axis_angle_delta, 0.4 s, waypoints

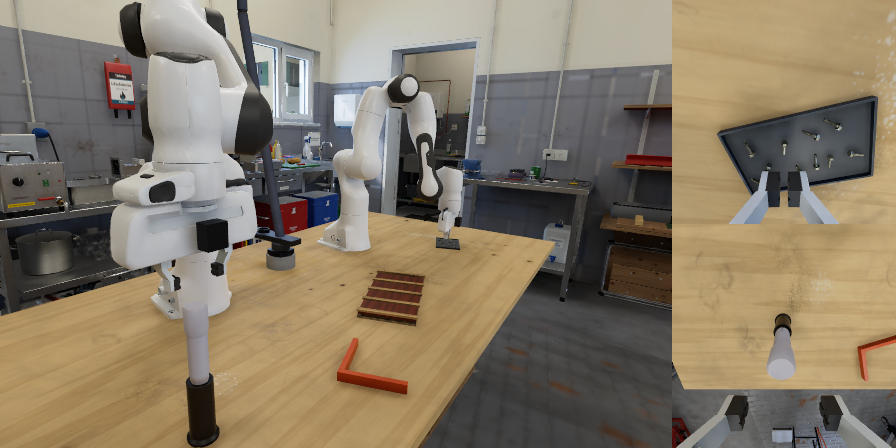R 449 -629 265, 0 0 -100, 0 100 0, 60. L 349 632 43, 0 0 -100, -13 99 0, 6. Camera 904 -931 464, -57 79 -23, 81 59 2

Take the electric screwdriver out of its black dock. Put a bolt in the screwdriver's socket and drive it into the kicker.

right position: -0.2 -0.1 -1.3; gripper: 5.2
left position: -0.1 0.0 -1.0; gripper: 0.8
